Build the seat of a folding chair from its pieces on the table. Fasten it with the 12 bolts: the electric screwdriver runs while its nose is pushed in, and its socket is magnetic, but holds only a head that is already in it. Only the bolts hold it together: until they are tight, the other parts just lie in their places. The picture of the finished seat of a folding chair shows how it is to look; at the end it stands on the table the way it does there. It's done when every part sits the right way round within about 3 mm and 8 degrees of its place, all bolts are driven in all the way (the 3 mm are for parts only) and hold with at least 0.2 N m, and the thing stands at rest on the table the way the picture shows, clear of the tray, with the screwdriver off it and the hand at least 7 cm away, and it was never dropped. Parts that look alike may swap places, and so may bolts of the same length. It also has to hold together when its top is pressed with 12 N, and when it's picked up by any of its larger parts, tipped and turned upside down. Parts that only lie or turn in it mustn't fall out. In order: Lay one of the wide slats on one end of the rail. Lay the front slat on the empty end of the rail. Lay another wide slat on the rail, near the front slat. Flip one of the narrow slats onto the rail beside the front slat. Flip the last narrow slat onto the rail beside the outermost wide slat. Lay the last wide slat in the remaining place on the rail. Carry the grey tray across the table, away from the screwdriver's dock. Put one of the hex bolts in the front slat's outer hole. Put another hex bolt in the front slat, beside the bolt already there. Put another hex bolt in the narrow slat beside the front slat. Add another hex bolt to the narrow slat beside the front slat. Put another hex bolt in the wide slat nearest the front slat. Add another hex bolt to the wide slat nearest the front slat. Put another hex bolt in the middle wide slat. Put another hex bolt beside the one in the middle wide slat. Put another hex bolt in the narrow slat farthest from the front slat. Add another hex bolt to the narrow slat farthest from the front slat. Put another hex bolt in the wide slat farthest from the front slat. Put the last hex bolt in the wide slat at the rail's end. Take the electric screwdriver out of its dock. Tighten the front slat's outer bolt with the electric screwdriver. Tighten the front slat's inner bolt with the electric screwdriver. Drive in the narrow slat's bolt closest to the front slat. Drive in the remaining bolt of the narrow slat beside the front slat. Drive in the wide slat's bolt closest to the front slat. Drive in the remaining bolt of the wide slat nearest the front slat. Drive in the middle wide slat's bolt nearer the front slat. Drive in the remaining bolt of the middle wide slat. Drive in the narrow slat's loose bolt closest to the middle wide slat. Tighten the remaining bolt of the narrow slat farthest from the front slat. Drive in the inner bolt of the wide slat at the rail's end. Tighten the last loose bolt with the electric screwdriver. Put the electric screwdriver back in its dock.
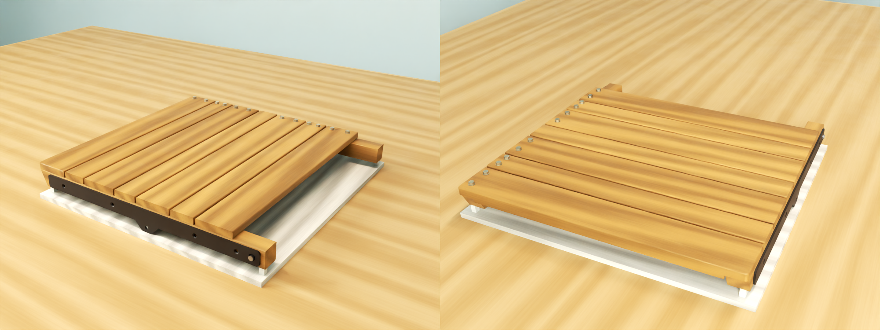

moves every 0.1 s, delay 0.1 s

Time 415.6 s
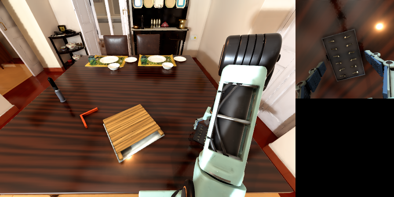C541 R593657356500600500419500559109e554521311

R507488499504513508460
R510496499505518512460
R513500497505522516460
R515502497504525518460
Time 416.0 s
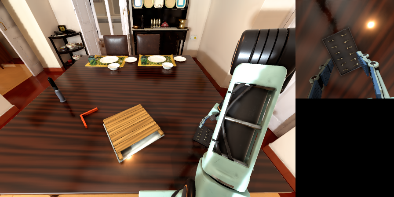C541 R596652356489599506431488571062e559520308

R514502498503525519462
R513502498502524520500
R513502498501523520500
R514502498500523521500
